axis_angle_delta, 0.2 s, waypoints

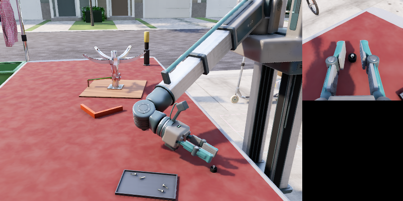R 498 573 50, -67 69 -27, 70 71 6, 25. Base. Camera 783 1169 456, -19 -91 -36, -98 20 0

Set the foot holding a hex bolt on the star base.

position: -0.2 0.0 0.7; rotation: 0.25 -0.90 0.35 18.5; gripper: 3.1
